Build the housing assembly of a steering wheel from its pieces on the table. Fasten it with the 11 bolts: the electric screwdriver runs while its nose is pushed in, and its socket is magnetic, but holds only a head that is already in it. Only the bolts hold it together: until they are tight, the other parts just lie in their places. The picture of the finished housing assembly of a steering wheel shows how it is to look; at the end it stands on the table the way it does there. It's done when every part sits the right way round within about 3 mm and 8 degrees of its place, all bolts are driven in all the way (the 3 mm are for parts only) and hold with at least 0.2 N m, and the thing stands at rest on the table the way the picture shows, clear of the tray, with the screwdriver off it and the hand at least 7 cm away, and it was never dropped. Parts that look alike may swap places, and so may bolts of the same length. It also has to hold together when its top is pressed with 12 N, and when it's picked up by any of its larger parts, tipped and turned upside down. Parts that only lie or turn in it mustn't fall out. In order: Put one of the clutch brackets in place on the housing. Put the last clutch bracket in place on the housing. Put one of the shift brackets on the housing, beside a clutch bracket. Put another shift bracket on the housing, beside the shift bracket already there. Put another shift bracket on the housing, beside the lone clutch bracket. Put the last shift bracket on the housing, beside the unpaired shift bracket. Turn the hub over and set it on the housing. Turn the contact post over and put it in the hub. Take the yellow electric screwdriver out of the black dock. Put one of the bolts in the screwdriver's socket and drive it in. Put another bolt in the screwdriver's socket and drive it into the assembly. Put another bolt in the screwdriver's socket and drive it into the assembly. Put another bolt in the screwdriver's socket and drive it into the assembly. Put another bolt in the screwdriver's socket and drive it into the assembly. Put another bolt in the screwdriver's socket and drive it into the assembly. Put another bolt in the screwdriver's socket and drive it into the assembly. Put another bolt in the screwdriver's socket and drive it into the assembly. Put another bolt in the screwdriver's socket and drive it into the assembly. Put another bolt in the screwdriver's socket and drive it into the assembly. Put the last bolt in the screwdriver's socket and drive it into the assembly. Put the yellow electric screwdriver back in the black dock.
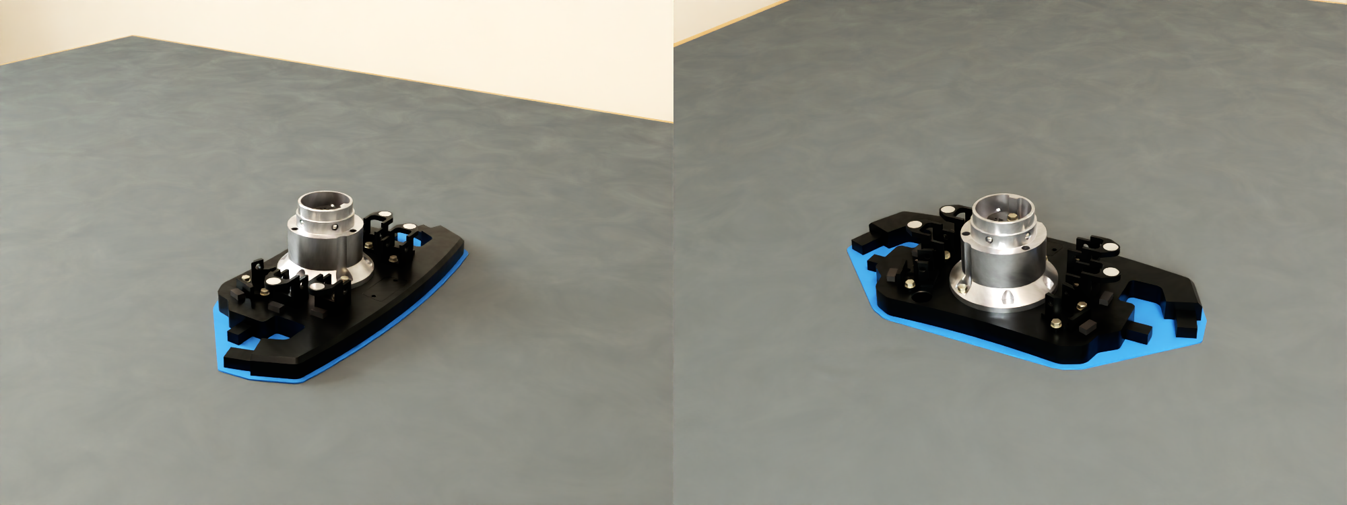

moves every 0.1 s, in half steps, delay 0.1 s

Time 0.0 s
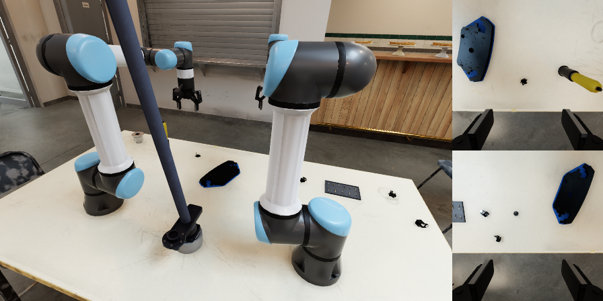C528 R550588509500600500405500532085 L452598534500600501405500532085

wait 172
R504502498500498500500 L502506501500498500500
R518508494500494500500 L505520504500496500500
R533516492500490500500 L506540508500492500500
R549520486500484500500 L509560511500486500500
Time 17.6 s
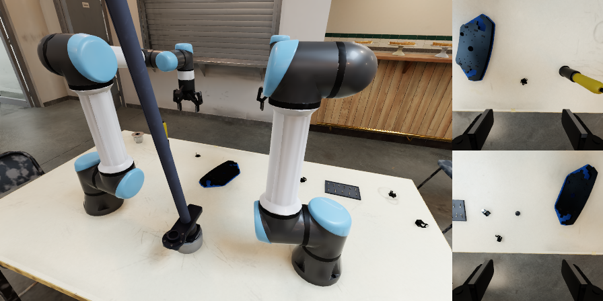C528 R554590508500600500404500528085 L453602535500600500404500529085

R562526480500478500500 L513576516500480500460
R575534477500474500500 L514590520500478500460
R583540477500470500500 L517600523501476498460
R589540474501468498500 L519604524503474500488
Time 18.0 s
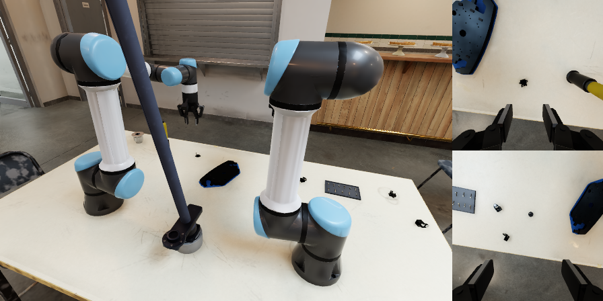C528 R570597503499600500400499508085 L456622539500600500401500513033

R590538472500470497500 L517604523503474500500
R590538472498470499500 L514604517501474498500
R592538473500470500500 L511596512501476498500
R589538474501470498500 L508578507503480500500
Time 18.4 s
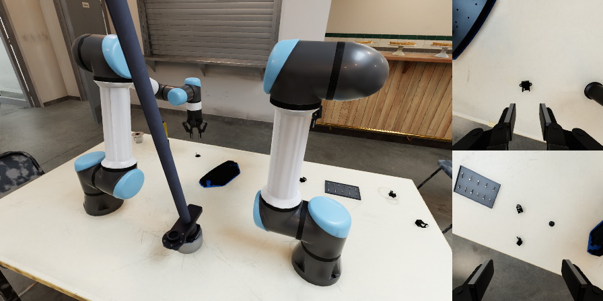C528 R590606497499600500401499485085 L459644543500600500400500493032

R590540475500470497500 L503562503503486500500
R589540474500470497500 L502540501
R590542472500470497500 L500524500
R590542472500468497500
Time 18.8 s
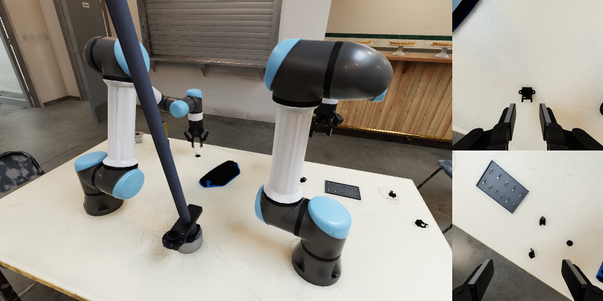C528 R607614492499600500406499465085 L460653544500600501401500487032

R592542473498468499500
R592540473500470500500 L500498500500500500500
R593540472501470498500
R589538471500470497500
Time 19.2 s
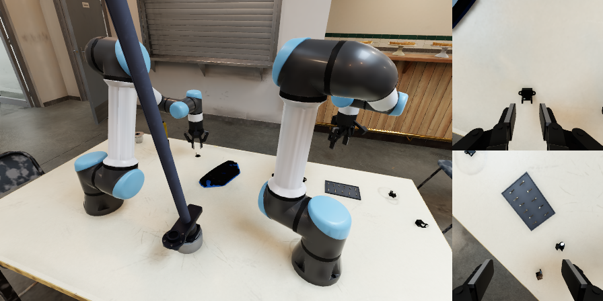C528 R630624486499600500419499441085 L460654544500600501401500487032

R589540471500470497500
R587542472500470497500
R588542475500470497500
R590540475500470500500
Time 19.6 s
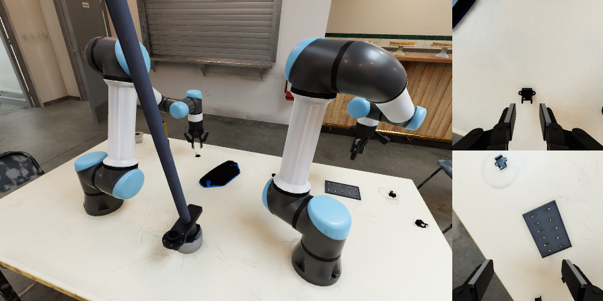C528 R649633479500600500435500424085 L460654544500600501401500487032

R583536474500472500500
R568530477500476497500
R548520484500484497500
R532512491500490497500
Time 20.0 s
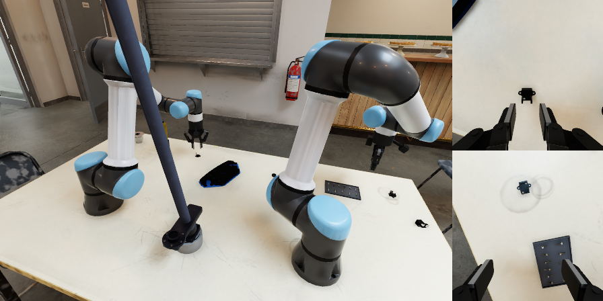C528 R664639474499600500450500414085 L460654544500600501401500487032

R518508494500494500500
hold
hold
hold
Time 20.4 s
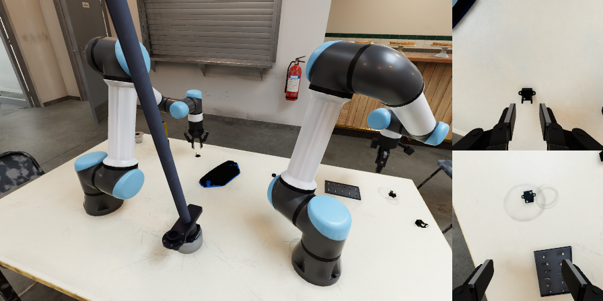C528 R667640474499600500452500412085 L460654544500600501401500487032

R500500500
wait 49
L501506498
L503516500
L502528501500502500500
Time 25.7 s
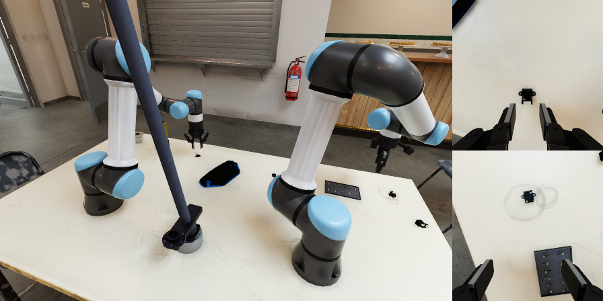C528 R667640474499600500452500412085 L460655544500600501401500487032

L499538502
L499538502
L500528500
L500518500
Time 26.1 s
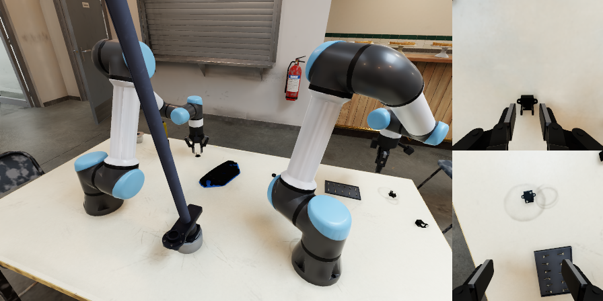C528 R667640474499600500452500412085 L460663544500600501401500488032

L501512498
L502506501
L500504500
hold
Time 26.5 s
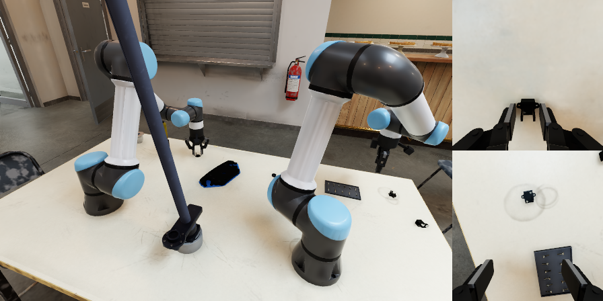C528 R667640474499600500452500412085 L460665544500600501401500488032

hold
L500500500500500500468
hold
hold
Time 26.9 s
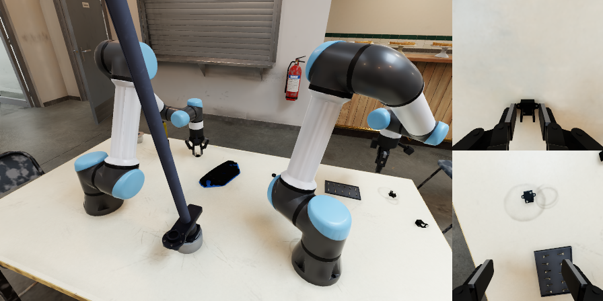C528 R667640474499600500452500412085 L460665544500600501401500488020

hold
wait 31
L500498500
L500486500
L501472498
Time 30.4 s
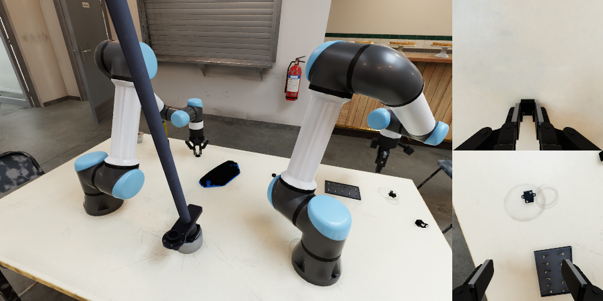C528 R667640474499600500452500412085 L460664544500600501401500488018

L507454492500502500500
L511444481498506499500
L524446457500512500500
L535458435500514500500
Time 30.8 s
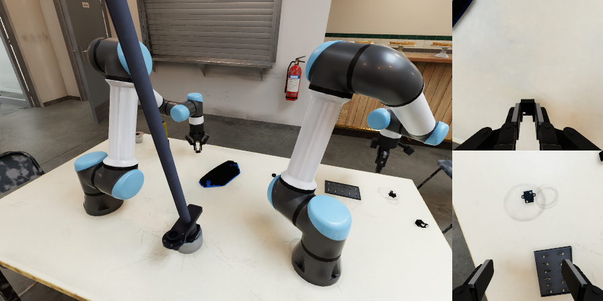C528 R667640474499600500452500412085 L462654541501600501400501491018

L541464422500516500500
L542470415500518500500
L545480414499518502500
L548486414497518500500
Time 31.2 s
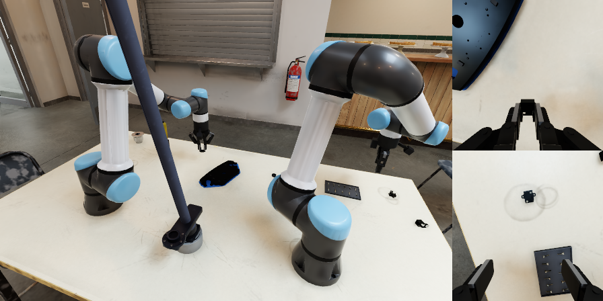C528 R667640474499600500452500412085 L471647523501600502400500504018

L550488411498518499500
L547490411498516499500
L549496410498516499500
L550502411498518499500
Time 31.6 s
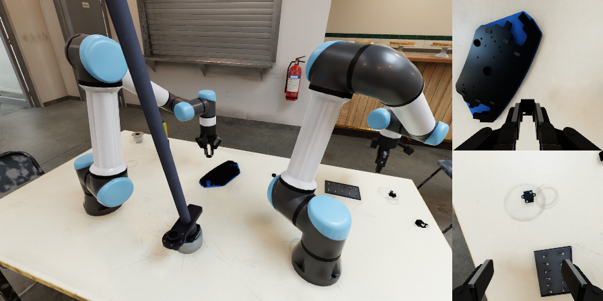C528 R667640474499600500452500412085 L482644504501600502401500517018

L550514414500518500500
L545526420500516500500
L535534438498514499500
L523536461500510497500
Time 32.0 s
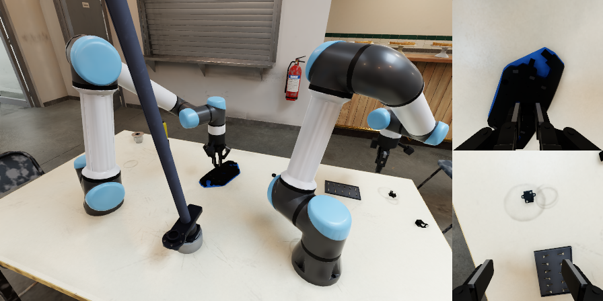C528 R667640474499600500452500412085 L492648485500600502404500530018

L510532482
L502524494
L499512502
L499504502
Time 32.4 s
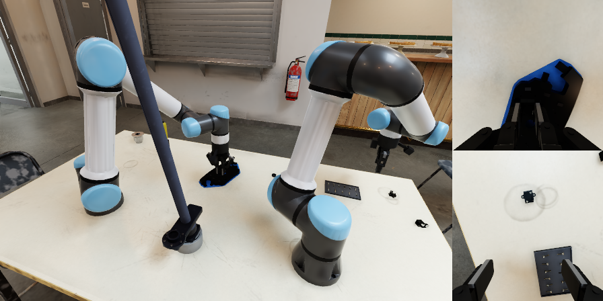C528 R667640474499600500452500412085 L494654482501600502405500532018

hold
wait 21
L502502501
L502512501499500502500
L502524501
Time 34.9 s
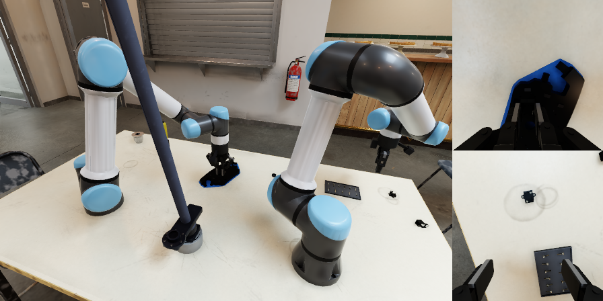C528 R667640474499600500452500412085 L494654482501600502405501532018

L500528500
L500526500500502500500
L500516500
L500510500
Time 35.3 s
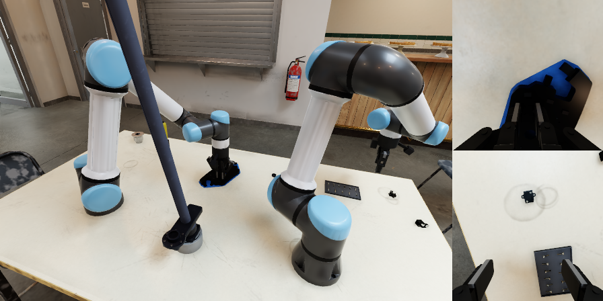C528 R667640474499600500452500412085 L494660482500600501406500533018

L500504500
L502504501
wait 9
L500502500
L500502500500500500514
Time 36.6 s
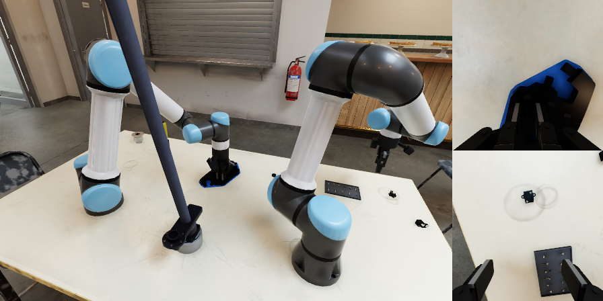C528 R667640474499600500452500412085 L494661482500600501406500533018

L500500500500500500508
hold
hold
L500496500
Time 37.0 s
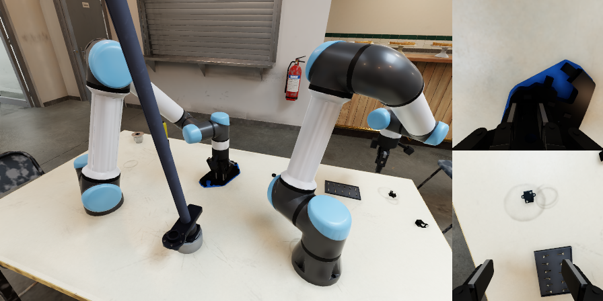C528 R667640474499600500452500412085 L494661482500600501406500533026

L500490500
L500476500
L498460499
L500456500
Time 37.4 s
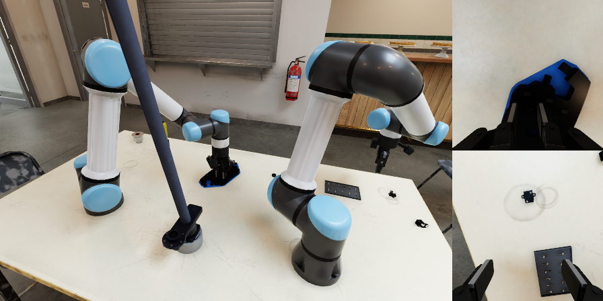C528 R667640474499600500452500412085 L494656482501600501406500533026

L502466501
L502482501
hold
hold
